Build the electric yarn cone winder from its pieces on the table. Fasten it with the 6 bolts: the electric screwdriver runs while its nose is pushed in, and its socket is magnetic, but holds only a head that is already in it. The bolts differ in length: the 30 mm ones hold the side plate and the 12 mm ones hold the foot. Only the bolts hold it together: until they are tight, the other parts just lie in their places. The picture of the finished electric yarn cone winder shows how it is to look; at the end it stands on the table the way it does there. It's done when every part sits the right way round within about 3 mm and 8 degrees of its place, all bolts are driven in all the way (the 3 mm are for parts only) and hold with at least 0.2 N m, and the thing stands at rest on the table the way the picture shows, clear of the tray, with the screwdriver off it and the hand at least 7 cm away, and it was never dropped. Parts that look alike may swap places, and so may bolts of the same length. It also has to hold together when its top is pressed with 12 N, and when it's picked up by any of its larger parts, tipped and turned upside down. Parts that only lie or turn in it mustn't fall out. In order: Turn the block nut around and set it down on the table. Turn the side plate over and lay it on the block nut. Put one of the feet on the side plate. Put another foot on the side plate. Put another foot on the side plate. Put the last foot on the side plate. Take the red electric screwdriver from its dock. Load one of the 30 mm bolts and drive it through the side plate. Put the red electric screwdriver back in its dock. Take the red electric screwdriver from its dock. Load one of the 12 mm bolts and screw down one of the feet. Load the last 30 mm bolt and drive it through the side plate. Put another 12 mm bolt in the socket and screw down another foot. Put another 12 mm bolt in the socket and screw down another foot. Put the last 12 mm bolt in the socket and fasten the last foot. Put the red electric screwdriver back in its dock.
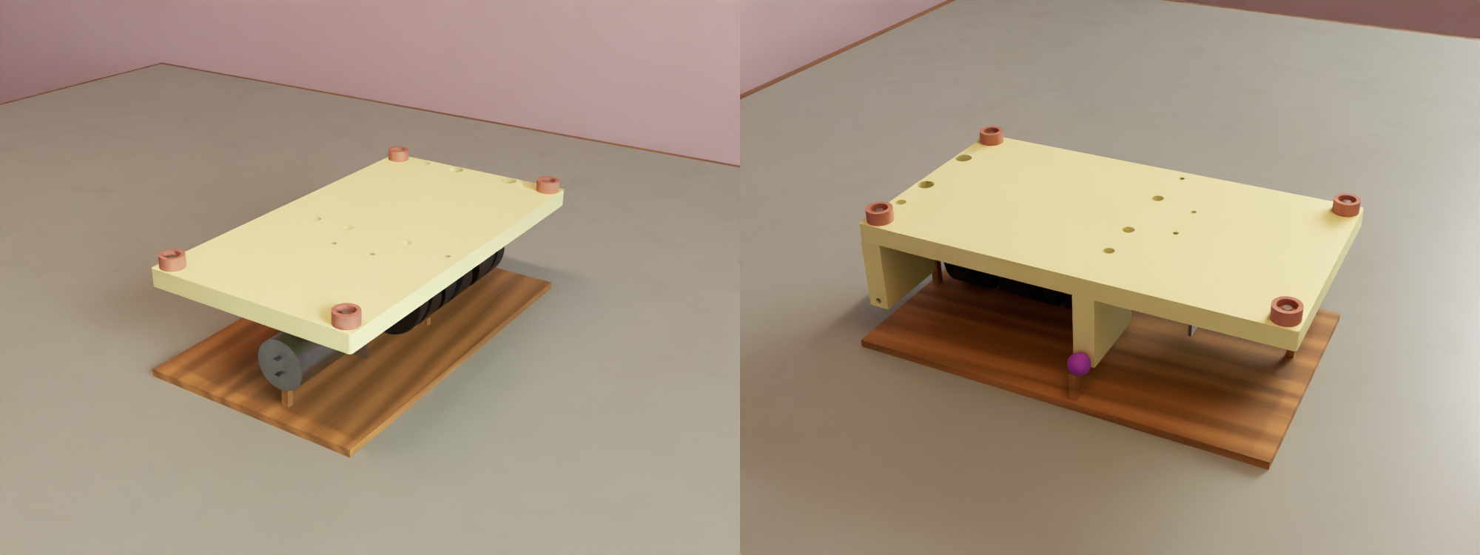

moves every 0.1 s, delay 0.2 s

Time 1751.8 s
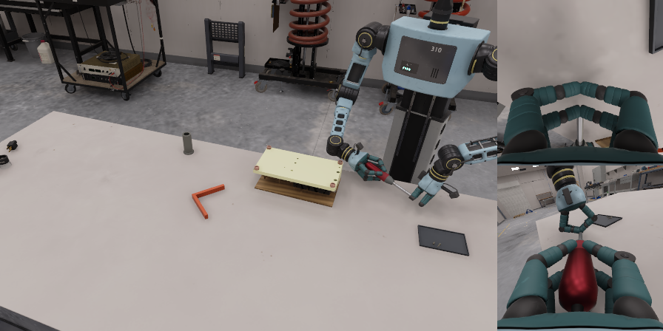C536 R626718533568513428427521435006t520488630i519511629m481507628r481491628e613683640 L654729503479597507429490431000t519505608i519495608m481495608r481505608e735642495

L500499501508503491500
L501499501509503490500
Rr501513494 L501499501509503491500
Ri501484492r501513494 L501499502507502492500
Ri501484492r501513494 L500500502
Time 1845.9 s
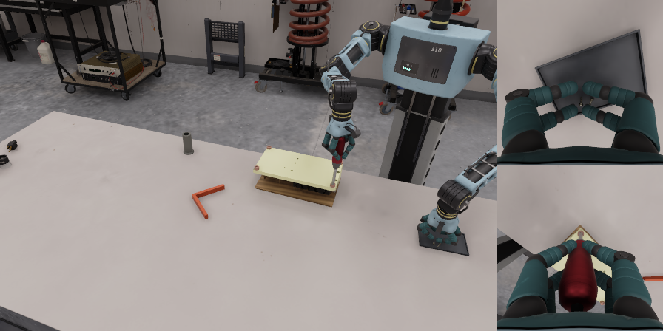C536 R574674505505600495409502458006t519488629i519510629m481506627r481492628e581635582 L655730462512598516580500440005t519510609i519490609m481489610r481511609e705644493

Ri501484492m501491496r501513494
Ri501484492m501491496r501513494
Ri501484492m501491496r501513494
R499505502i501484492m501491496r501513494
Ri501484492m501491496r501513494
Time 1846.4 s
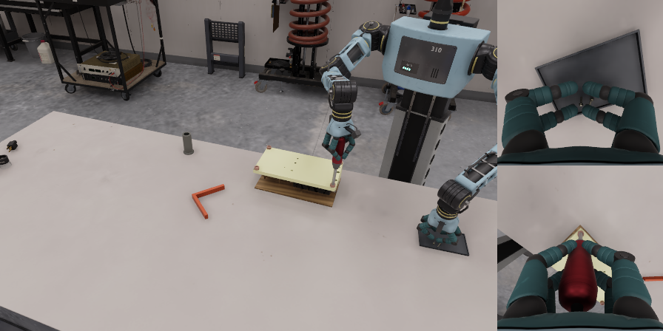C536 R574675505505600495409502458006t519488629i519510629m481506627r481492628e581635582 L655730462512598516580500440005t519510609i519490609m481489610r481511609e705644493

Ri501484492m501491496r501513494
R500505502i501484492m501491496r501513494
R500506502i501484492m501491496r501513494
Ri501484492m501491496r501513494
Ri501484492m501491496r501513494
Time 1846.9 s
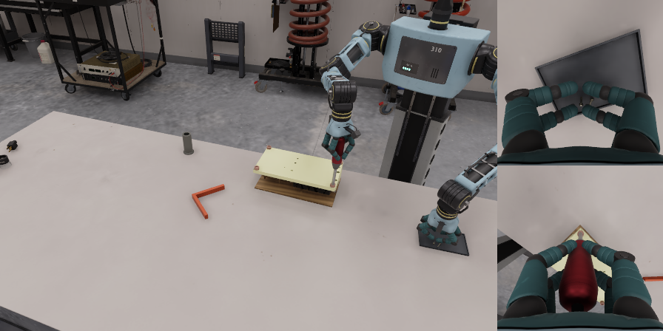C536 R574675505505600495409502458006t519488629i519510629m481506627r481492628e581635582 L655730462512598516580500440005t519510609i519490609m481489610r481511609e705644493

Ri501484492m501491496r501513494
Ri501484492m501491496r501513494
Ri501484492m501491496r501513494
Rt500511495i500486493m500489494r500511494
Ri500485493
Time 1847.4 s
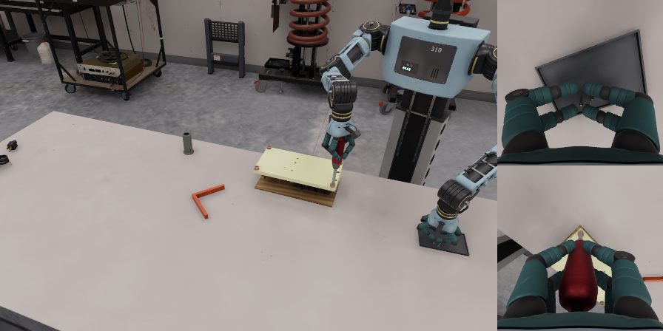C536 R574675505505600495409502458006t519488630i519510629m481507628r481492628e581635582 L655730462512598516580500440005t519510609i519490609m481489610r481511609e705644493

hold
Rt499510496m500490495
Rr500512495
Re534529486
hold
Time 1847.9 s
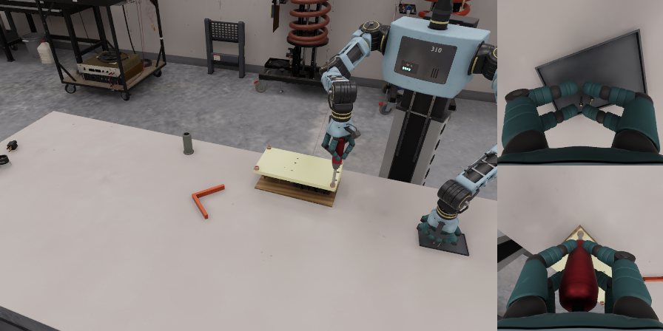C536 R574675505505600495409502458006t520489629i519511629m481506627r481492628e581635582 L655730462512598516580500440005t519510609i519490609m481489610r481511609e705644493

hold
hold
hold
Ri500484492
hold
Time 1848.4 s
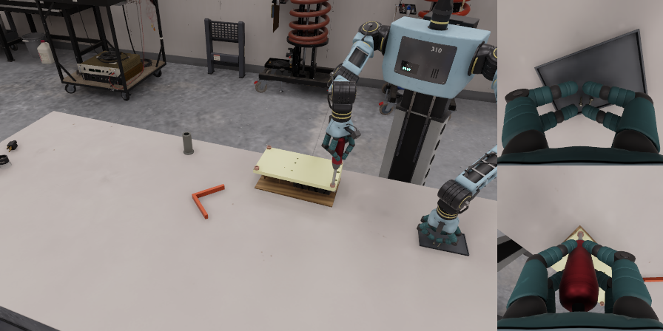C536 R574675505505600495409502458006t520489629i519511629m481506627r481492628e589642579 L655730462512598516580500440005t519510609i519490609m481489610r481511609e706644493

hold
hold
hold
hold
hold
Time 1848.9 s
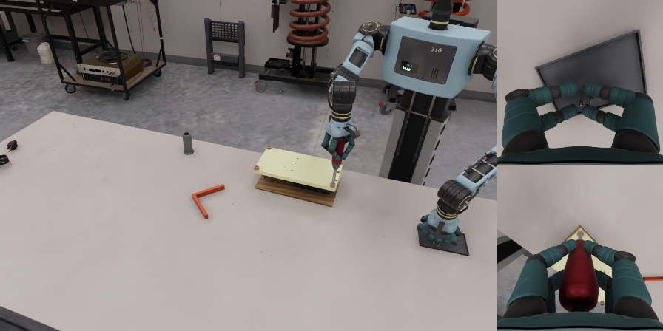C536 R574675505505600495409502458006t520489629i519511629m481506627r481492628e589642579 L655730462512598516580500440005t519510609i519490609m481489610r481511609e706644493

Rt498509497
hold
hold
Ri501484492
Ri501484492
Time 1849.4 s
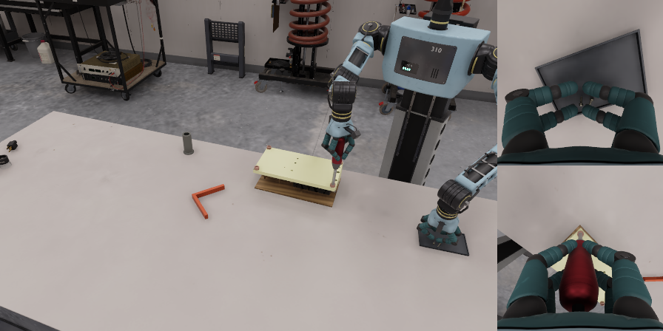C536 R574675505505600495409502458006t520489629i519511629m481506627r481492628e589642579 L655730462512598516580500440005t519510609i519490609m481489610r481511609e706644493

Ri501484492m501491496r501512494
Ri501484492m501491496r501512494
Ri501484492m501491496r501512494
Ri501484492m501491496r501512495
Ri501484492m501491496r501512495
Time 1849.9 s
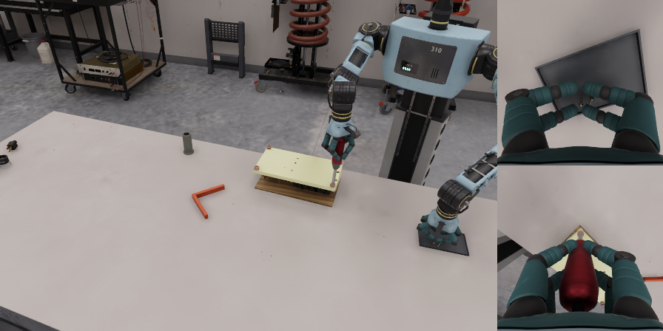C536 R574675505505600495409502458006t520489629i519511629m481506627r481492628e589642579 L655730462512598516580500440005t519510609i519490609m481489610r481511609e706644493

Ri501483492m501491496r501512495
Ri501483492m501491496r501512494
Ri501483492m501491496r501512494
Ri501483492m501491496r501512494
Ri501483492m501491496r501512495
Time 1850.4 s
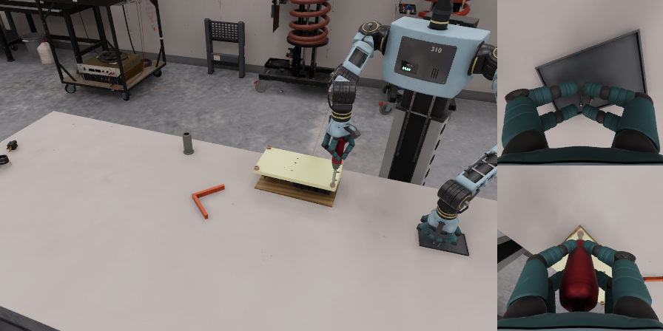C536 R574675505505600495409502458006t520489629i519511629m481506627r481492628e589642579 L655730462512598516580500440005t519510609i519490609m481489610r481511609e706644493

Ri501483492m501491496r501512495
Ri501483492m501491496r501512495
Ri501483492m501491496r501512494
Ri501483492m501491496r501512494
Ri501483492m501491496r501512494
Ri501483492m501491496r501512495
Ri501483491m501491496r501512494
Rt498509496i501483491m501491496r501512494
Ri501483491m501491496r501512494
Ri501483491m501491496r501512494
Ri501483491m501491496r501512494
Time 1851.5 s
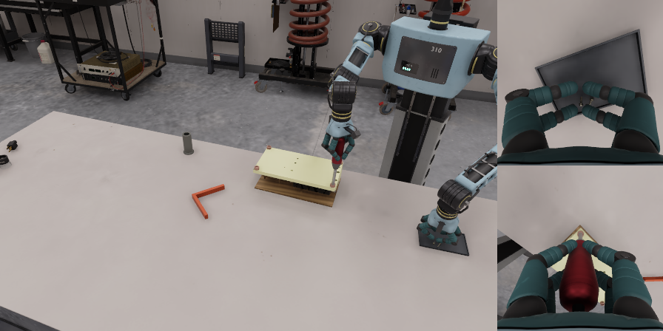C536 R573675505505600495409502458006t520489629i519511629m481506627r481492628e589642579 L655730462512598516580500440005t519510609i519490609m481489610r481511609e706644493

Ri501483491m501491496r501512494
Ri501483491m501491496r501512494
Ri501483491m501491496r501512494
Ri501483491m501491496r501512494
Ri501483491m501491496r501512494
Ri501483491m501491496r501512494
Ri501483491m501491496r501512494
Ri501483491m501491496r501512494
Ri501483491m501491496r501512494
Ri501483491m501491496r501512494
Ri501483491m501491496r501512494
Ri501483491m501491496r501512494
Ri501483491m501491496r501512494
Ri501483491m501491496r501512494
Ri501483491m501491496r501512494
Ri501483491m501491496r501512494
Ri501483491m501491496r501512494
Ri501483491m501491496r501512494
Ri501483491m501491496r501512494
Ri501483491m501491496r501512494
Ri501483491m501491496r501512494
Ri501483491m501491496r501512494
Ri501483491m502491496r501512494
Ri501483491m502491496r502512494
Ri501482491m502491496r502512494
Ri502482491m502491496r502512494
Ri502482491m502491496r502512494
Ri502482491m502491496r502512494
Ri502482491m502491496r502512494
Ri502482491m502491496r502512494
Ri502482491m502491496r502512494
Ri502482491m502491496r502512494
Ri502482491m502491496r502512494
Ri502482491m502491496r502512494
Ri502482491m502491496r502512494
Ri502482491m502491496r502512494
Ri502482491m502492496r502512494
Ri502482491m502492496r502512494
Ri502482491m502492497r502512495
Ri502482491m502491497r502512495
Ri502482491m502491497r502512495
Ri502482491m502491497r502512495
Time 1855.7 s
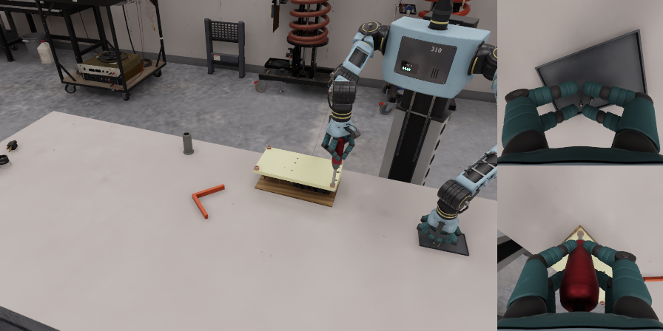C536 R573675505505600495409502458006t520489629i519511629m481506627r481492628e589642579 L655730462512598516580500440005t519510609i519490609m481489610r481511609e706644493

Ri502482491m502492496r502512494
Ri502482491m502492496r502512494
Ri502482491m502492496r502512494
Ri502482491m502492496r502512494
Ri502482491m502491497r502512495
Ri502482491m502491497r502512495
Ri502482491m502491497r502512495
Ri502482491m502492497r502512494
Ri502482491m502492497r502512494
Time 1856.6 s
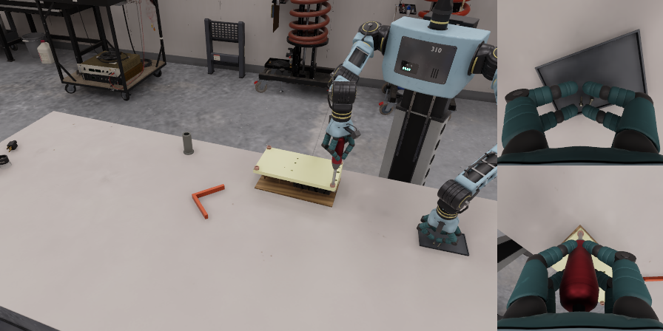C536 R573675505505600495409502458006t520489629i519511629m481506628r481492628e589642579 L655730462512598516580500440005t519510609i519490609m481489610r481511609e706644493

Ri502482491m502492497r502512494
Ri502482491m502492497r502512494
Ri502482491m502492497r502512494
Ri502482491m502492497r502512494
Ri502482491m502492497r502512494
Ri502482491m502492497r502512494
Ri502482491m502492497r502512494
Ri502482491m502492497r502512494
Ri502482491m502492497r502512494
Ri502482491m502492497r502512494
Ri502482491m502492497r502512494
Ri502482491m502492497r502512494
Ri502482491m502492497r502512494
Ri502482491m502492497r502512494
Ri502482491m502492497r502512494
Ri502482491m502492497r502512494
Ri502482491m502492497r502512494
Ri502482491m502492497r502512494
Ri502482491m502492497r502512494
Ri502482491m502492497r502512494
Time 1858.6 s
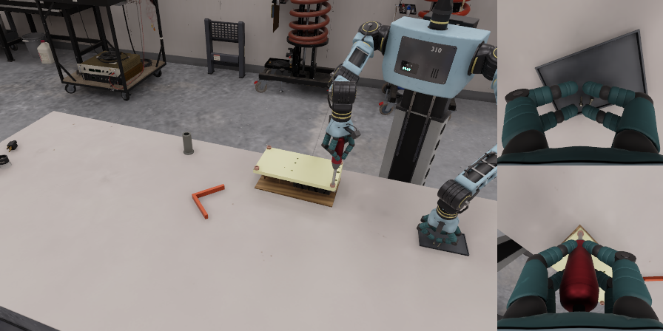C536 R573675505505600495409502458006t519489629i519511629m481506628r481492628e589642579 L655730462512598516580500440005t519510609i519490609m481489610r481511609e706644493

Ri502482491m502492497r502512494
Rt498508497i502482491m502492497r502512494
Ri502482491m502492497r502512494
Ri502482491m502492497r502512494
Ri502482491m502492497r502512494
Ri502482491m502492497r502512494
Ri502482491m502492497r502512494
Ri502482491m502492497r502512494
Ri502482491m502492497r502512494
Ri502482491m502492497r502512494
Ri502482491m502492497r502512494
Ri502482491m502492497r502512494
Ri502482491m502492497r502512494
Ri502482491m502492497r502512494
Ri502482491m502492497r502512494
Ri502482491m502492497r502512494
Ri502482491m502492497r502512494
Ri502482491m502492497r502512494
Ri502482491m502492497r502512494
Ri502482491m502492497r502512494
Ri502482491m502492497r502512494
Ri502482491m502492497r502512494
Ri502482491m503492497r502512494
Ri502482491m503492497r502512494
Ri502482491m503492497r502512494
Ri502482491m503492497r502512494
Ri502482491m503492497r502512494
Ri502482491m503492497r502512494
Ri502482491m503492497r503512494
Ri502482491m503492497r503512494
Ri502482491m503492497r503512494
Ri502482491m503492497r503512494
Ri502482491m503492497r503512494
Ri502482491m503492497r503512494
Ri502482491m503492497r503512494
Ri503482491m503492497r503512494
Ri503482491m503492497r503512494
Ri503482491m503492497r503512494
Ri503482491m503492497r503512494
Ri503482491m503492497r503512494
Ri503482491m503492497r503512494
Ri503482491m503492497r503512494
Ri503482491m503492497r503512494
Ri503482491m503492497r503512494
Ri503482491m503492497r503512494
Ri503481491m503492497r503512494
Ri503481491m503492497r503512494
Ri503481491m503492497r503512494
Ri503482490m503492497r503512494
Ri503482490m503492497r503512494
Ri503481490m503492497r503512494 L502501501502502498500
Ri503482490m503492497r503512494 L504503502503504496500
Ri503482490m503492497r503512494 L504505502503504496500
Ri503482490m503492497r503512494 L502507502
Ri503482490m503492497r503512494 L500507503501501499500
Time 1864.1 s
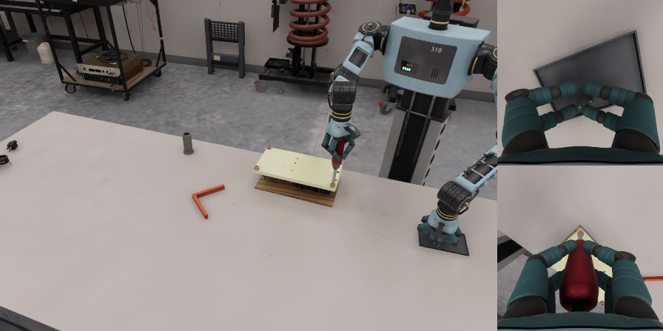C536 R573675505505600495409502458006t519489629i519511629m481506628r481492628e589642579 L656730462515597518578500438005t519510609i519490609m481489610r481511609e703645494

Ri503482490m503492497r503512494 L497505504
Ri503481490m503492497r503512494 L496503504
Ri503481490m503492497r503512494 L496500504
Ri503481490m503492497r503512494 L496496503500501500500e496496499
Ri503481490m503492497r503512494 L497492502500503501500
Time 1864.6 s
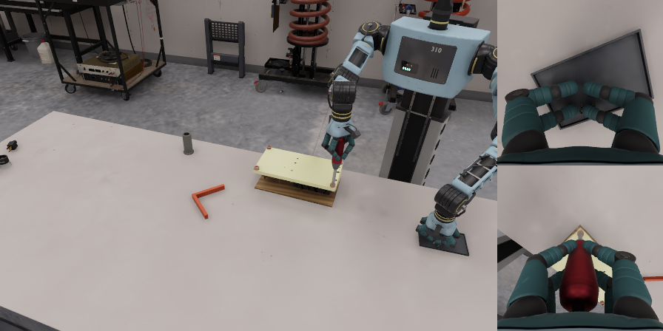C536 R573675505505600495409502458006t519489629i519511629m481506628r481492628e589642579 L655733463516597519578499437005t519510609i519490609m481489610r481511609e701646495

Ri503481490m503492497r503512494 L499492501499508503500
Ri503481490m503492497r503512494 L501494499497514505500
Ri503481490m503492497r503512494 L502496498496519507500
Ri503481490m503492497r503512494 L502497498496521507500
Ri503481490m503492497r503512494 L502498498496522507500
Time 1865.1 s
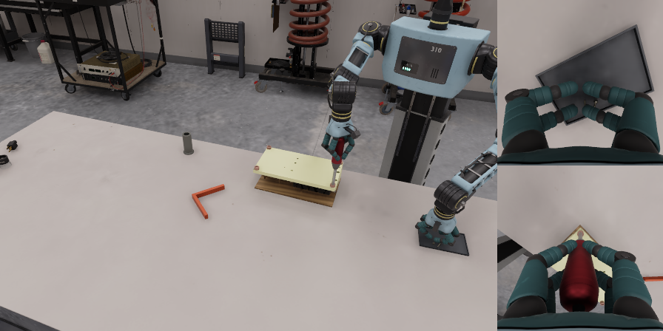C536 R573675505505600495409502458006t519489629i519511629m481506628r481492628e589642579 L655730463514598514569501428005t519510609i519490609m481489610r481511609e705644493

Ri503481490m503492497r503512494 L503499498496522507500
Ri503481490m503492497r503512494 L503499498495522507500
Ri503481490m503492497r503512494 L503499498495522506500
Ri503481490m503492497r503512494 L502499498495519505500
Ri503481490m503492497r503512494 L501499499496515504500
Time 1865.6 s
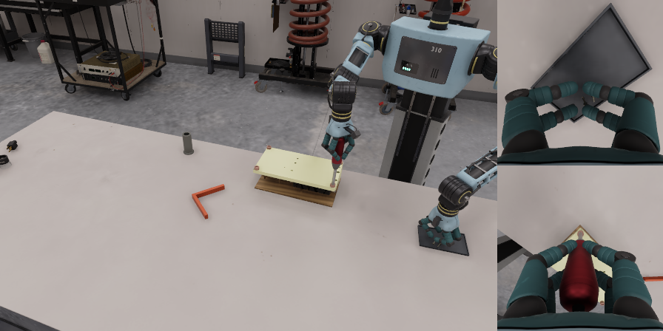C536 R573675505505600495409502458006t519489629i519511629m481506628r481492628e589642579 L655730461507600505544501410005t519510609i519490609m481489610r481511609e712642492

Ri503481490m503492497r503512494 L500499500
Ri503481490m503492497r503512494 L500499500499505501500
Ri503481490m503492497r503512494
Ri503481490m503492497r503512494
Ri503481490m503492497r503512494
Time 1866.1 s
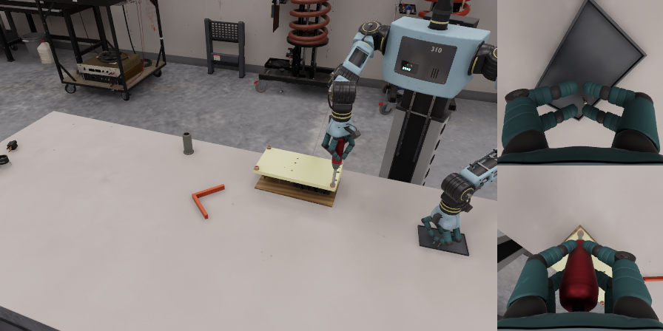C536 R573675505505600495409502458006t519489629i519511629m481506628r481492628e589642579 L656730460504600501531500405005t519510609i519490609m481489610r481511609e715642492

Ri503481490m503492497r503512494
Ri503481490m503492497r503512494
Ri503481490m503492497r503512494
Ri503481490m503492497r503512494
Ri503481490m503492497r503512494
Ri503481490m503492497r503512494
Ri503481490m503492497r503512494
Ri503481490m503492497r503512494
Ri503481490m503492497r503512494
Ri503481490m503492497r503512494
Ri503481490m503492497r503512494
Ri503481490m503492497r503512494
Ri503481490m503492497r503512494
Ri503481490m503492497r503512494
Ri503481490m503492497r503512494
Ri503481490m503492497r503512494
Ri503481490m503492497r503512494
Ri503481490m503492497r503512494
Ri503481490m503492497r503512494
Ri503481490m503492497r503512494
Ri503481490m503492497r503512494
Ri503481490m503492497r503512494
Ri503481490m503492497r503512494
Ri503481490m503492497r503512494
Ri503481490m503492497r503512494
Ri503481490m503492497r503512494
Ri503481490m503492497r503512494
Ri503481490m503492497r503512494
Ri503481490m503492497r503512494
Ri503481490m503492497r503512494
Ri503481490m503492497r503512494
Ri503481490m503492497r503512494
Ri503481490m503492497r503512494
Ri503481490m503492497r503512494
Ri503481490m503492497r503512494
Ri503481490m503492497r503512494
Ri503481490m503492497r503512494
Ri503481490m503492497r503512494
Ri503481490m503492497r503512494
Ri503481490m503492497r503512494
Ri503481490m503492497r503512494
Ri503481490m503492497r503512494
Ri503481490m503492497r503512494
Ri503481490m503492497r503512494
Ri503481490m503492497r503512494
Ri503481490m503492497r503512494
Ri503481490m503492497r503512494
Ri503481490m503492497r503512494
Ri503481490m503492497r503512494
Ri503481490m503492497r503512494
Ri503481490m503492497r503512494
Ri503481490m503492497r503512494
Ri503481490m503492497r503512494
Ri503481490m503492497r503512494
Ri503481490m503492497r503512494
Ri503481490m503492497r503512494
Ri503481490m503492497r503512494
Ri503481490m503492497r503512494
Ri503481490m504492497r503512494
Ri503481490m504492497r503512494
Ri503481490m504492497r503512494
Ri503481490m504492497r503512494
Ri503481490m504492497r503512494
Ri503481490m504492497r503512494
Ri503481490m504492497r503512494
Ri503481490m504492497r503512494
Ri503481490m504492497r503512494
Ri503481490m504492497r503512494
Ri503481490m504492497r503512494
Ri503481490m504492497r503512494
Ri503481490m504492497r504512494
Ri503481490m504492497r504512494
Ri503481490m504492497r504512494
Ri503481490m504492497r504512494
Ri503481489m504492497r504512494
Ri503481489m504492497r504512494
Ri503481489m504492497r504512494
Ri503481490m504492497r504513494
Ri503481490m504492497r504513494
Ri503481490m504492497r504512494 L500500501501497499500
Ri503481490m504492497r504512494 L500500501502493498500
Ri503481490m504492497r504512494 L499500502503487497500
Ri503481490m504492497r504513494 L499500502504482496500
Ri503481490m504492497r504513494 L499500502505480495500
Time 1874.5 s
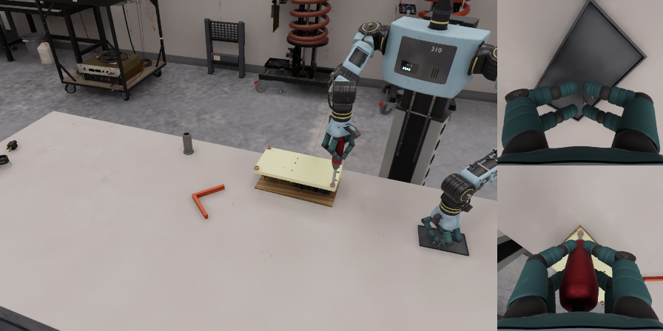C536 R573675505505600495409502458006t519489629i519511629m481506628r481492628e589642579 L656730461506600503537501407005t519510609i519490609m481489610r481511609e714642492

Ri503481490m504492497r504513494 L499500502505479494500e481501502
Ri503481490m504492497r504512494 L499500502504478493500
Ri503481490m504492497r504512494 L499501502504478492500
Ri503481490m504492497r504512494 L499502502504478492500
Ri504481490m504492497r504513494 L499503502504479492500
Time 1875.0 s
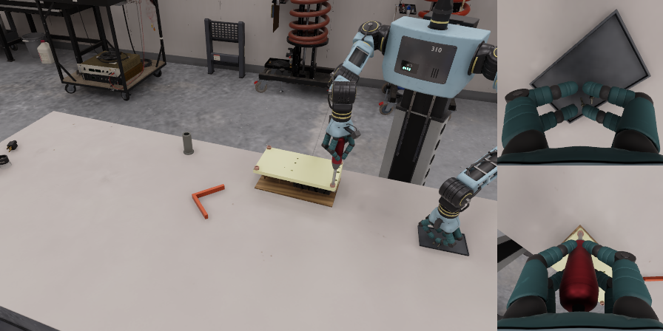C536 R573675505505600495409502458006t519489629i519511629m481506628r481492628e589642579 L656730461511599512562502422005t519510609i519490609m481489610r481511609e708643493

Ri504481490m504492497r504513494 L499505502503483494500
Ri504481490m504492497r504513494 L499506503502489496500
Ri504481490m504492497r504512494 L499506503
Ri504481490m504492497r504512494 L498504503
Ri504481490m504492497r504513494 L496502504
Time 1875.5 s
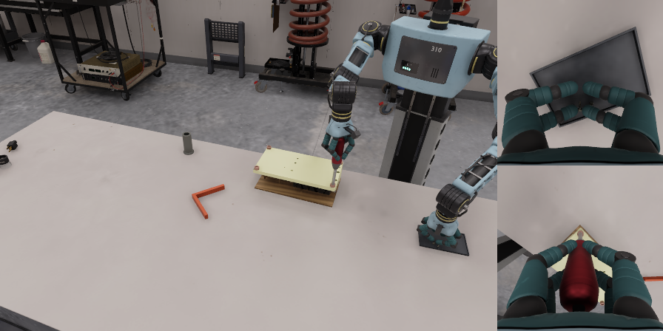C536 R573675505505600495409502458006t519489629i519511629m481506628r481492628e589642579 L656732462516597519578500437005t519510609i519490609m481489610r481511609e701645495

Ri504481490m504492497r504513494 L495500504
Ri504481490m504492497r504513494 L496497504499502500500
Ri504481490m504492497r504513494 L497493502499504501500
Ri504481490m504492497r504513494 L499492500498509503500
Ri504481490m504492497r504513494 L501494499497514506500
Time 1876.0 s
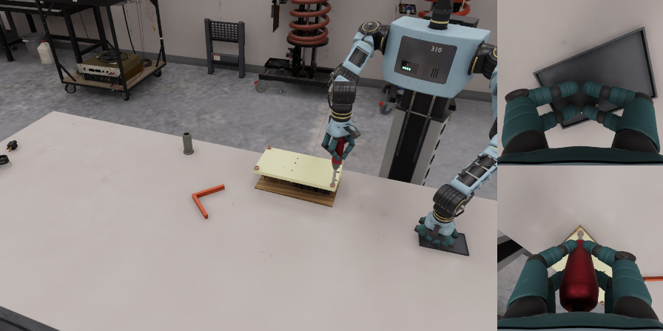C536 R573675505505600495409502458006t519489629i519511629m481506628r481492628e589642579 L654732463516597519577500436005t519510609i519490609m481489610r481511609e700645495

Ri504481490m504492497r504513494 L502496498497519507500
Ri504481490m504492497r504513494 L502498498496521508500
Ri504481490m504492497r504513494 L502498498496521507500
Ri504481490m504492497r504513494 L502499498495522507500
Ri504481490m504492497r504513494 L502499498495522506500
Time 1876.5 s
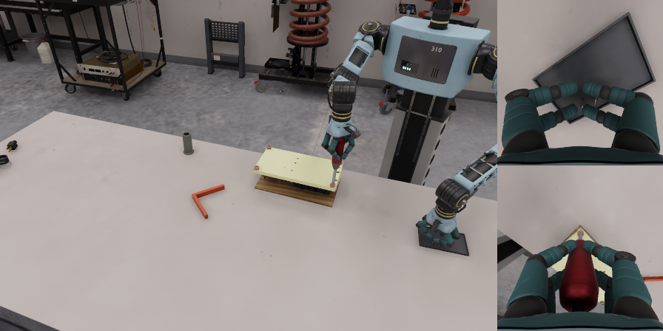C536 R573675505505600495409502458006t519489629i519511629m481506628r481492628e589642579 L655731462511599511559502420005t519510609i519490609m481489610r481511609e707644493

Ri504481490m504492497r504513494 L503499498495522506500e515494496
Ri504481490m504492497r504513494 L502499498496518505500
Ri504481490m504492497r504513494 L502499498496514504500
Ri504481490m504492497r504513494 L501498499498509502500
Ri504481490m504492497r504513494 L500499500499505501500
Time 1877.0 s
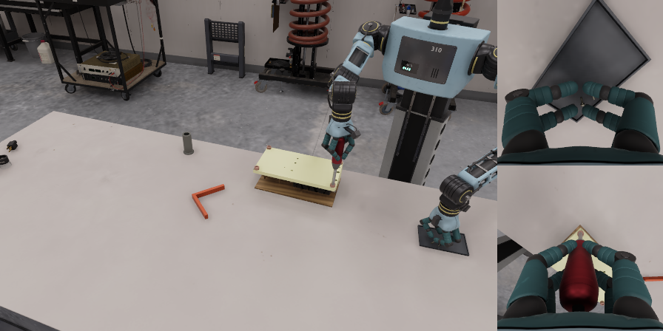C536 R574675505505600495409502458006t519489629i519511629m481506628r481492628e589642579 L655730460505600502535500406005t519510609i519490609m481489610r481511609e714642492

Ri504481490m504492497r504513494
Ri504481490m504492497r504513494
Ri504481490m504492497r504513494
Ri504481490m504492497r504513494 L500499501
Ri504481490m504492497r504513494
Ri504481489m504492497r504513494
Ri504481489m504492497r504513494
Ri504481490m504492497r504513494
Ri504481490m504492497r504513494
Ri504481490m504492497r504513494
Ri504481490m504492497r504513494
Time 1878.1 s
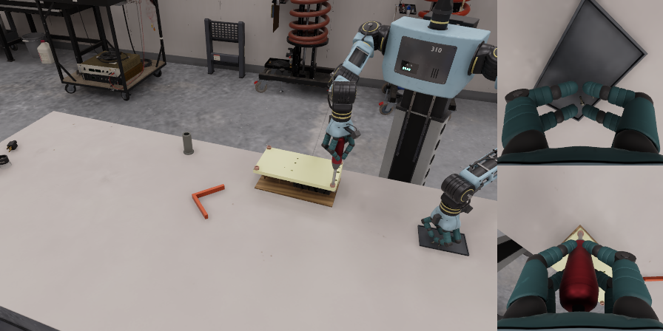C536 R573675505505600495409502458006t519489629i519511629m481506628r481492628e589642579 L656730460504600501531500405005t519510609i519490609m481489610r481511609e714642492

Ri504481490m504492497r504513494
Ri504481490m504492497r504513494
Ri504481490m504492497r504513494
Ri504481490m504492497r504513494
Ri504481490m504492497r504513494
Ri504481490m504492497r504513494
Ri504481490m504492497r504513494
Ri504481490m504492497r504513494
Ri504481490m504492497r504513494
Ri504481490m504492497r504513494
Ri504481490m504492497r504513494
Ri504481490m504492497r504513494
Ri504481490m504492497r504513494
Ri504481490m504492497r504513494
Ri504481490m504492497r504513494
Ri504481490m504492497r504513494
Ri504481490m504492497r504513494
Ri504481490m504492497r504513494
Ri504481490m504492497r504513494
Ri504481490m504492497r504513494
Ri504481490m504492497r504513494
Ri504481490m504492497r504513494
Ri504481490m504492497r504513494
Ri504481490m504492497r504513494
Ri504481490m504492497r504513494
Ri504481490m504492497r504513494
Ri504481490m504492497r504513494
Ri504481490m504492497r504513494
Ri504481490m504492497r504513494
Ri504481490m504492497r504513494
Ri504481490m504492497r504513494
Ri504481490m504492497r504513494
Ri504481490m504492497r504513494
Ri504481490m504492497r504513494
Ri504481490m504492497r504513494
Ri504481490m504492497r504513494
Ri504481490m504492497r504513494
Ri504481490m504492497r504513494
Ri504481490m504492497r504513494
Ri504481490m504492497r504513494
Ri504481490m504492497r504513494
Ri504481490m504492497r504513494
Ri504481490m504492497r504513494
Ri504481490m504492497r504513494
Ri504481490m504492497r504513494
Ri504481490m504492497r504513494
Ri504481490m504492497r504513494
Ri504481490m504492497r504513494
Ri504481490m504492497r504513494
Ri504481490m504492497r504513494
Ri504481490m504492497r504513494
Ri504481490m504492497r504513494
Ri504481490m504492497r504513494
Ri504481490m504492497r504513494
Ri504481490m504492497r504513494
Ri504481490m504492497r504513494
Ri504481490m504492497r504513494
Ri504481490m504492497r504513494
Ri504481490m504492497r504513494
Ri504481490m504492497r504513494
Ri504481490m504492497r504513494
Ri504481490m504492497r504513494
Ri504481490m504492497r504513494
Ri504481490m504492497r504513494
Ri504481490m504492497r504513494
Ri504481490m504492497r504513494
Ri504481490m504492497r504513494
Ri504481490m505492497r504513494
Ri504481490m505492497r504513494
Ri504481490m505492497r504513494
Ri504481490m505492497r504513494
Ri504481490m505492497r504513494
Ri504481490m505492497r504513494
Ri504481490m505492497r504513494
Ri504481490m505492497r504513494
Ri504481490m505492497r504513494
Ri504481490m505492497r504513494
R500501501i504481490m505492497r504513494 L500500501500499499500
R500495501i504481490m505492497r504513494 L500500501501496498500
R500484500i504481490m505492497r504513494 L500500502502492496500
R500473501i504481490m505492497r504513494 L501501503503488494500
R500468501i504481489m505492496r504513493 L501501504503485492500
R501474502i504481489m505492496r504513493 L502502505503484491500
Ri504481489m505491496r504513493 L502503505503484492500
